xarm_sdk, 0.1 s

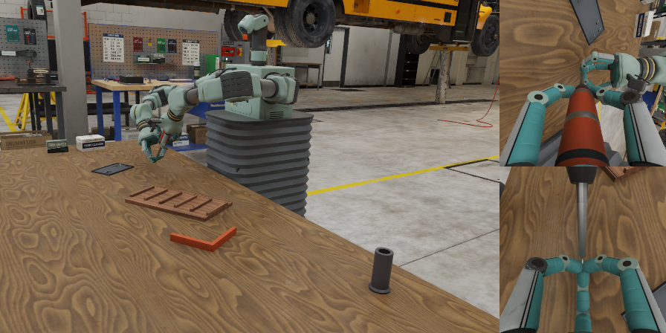R 438 -119 42, 0 67 -74, 87 -37 -34, 1, tips 0 -9 132, 8 4 132, -7 4 131. L 436 -37 144, 2 -66 -75, 44 -67 60, 25, tips 0 21 145, 18 -10 145, -18 -11 145. Base. Camera 1074 1505 502, -54 -80 -27, -83 55 4
right.set_servo_cartesian([437.8, -119.1, 41.9, -155.5, -35.5, 52.3])
right.set_gripper_position(5)
right.move_thumb(0.0, -8.8, 131.9)
right.move_index(7.5, 4.3, 132.0)
right.move_middle(-6.6, 4.2, 131.3)
left.set_servo_cartesian([436.1, -36.9, 143.8, 141.2, 16.3, 20.6])
left.set_gripper_position(151)
left.move_thumb(0.0, 20.8, 145.1)
left.move_index(17.7, -10.2, 144.7)
left.move_middle(-17.8, -10.6, 144.8)
base.move(0.0, 0.0, 0.0)

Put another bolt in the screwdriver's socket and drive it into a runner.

right.set_servo_cartesian([437.7, -119.0, 41.8, -155.5, -35.5, 52.3])
right.set_gripper_position(73)
right.move_thumb(0.0, -14.3, 132.7)
right.move_index(12.2, 7.1, 132.7)
right.move_middle(-12.2, 6.8, 132.1)
left.set_servo_cartesian([436.1, -35.6, 147.6, 141.3, 16.3, 20.6])
left.set_gripper_position(63)
left.move_thumb(1.0, -4.2, 131.1)
left.move_index(-19.3, 8.9, 112.8)
left.move_middle(20.1, 6.5, 113.8)
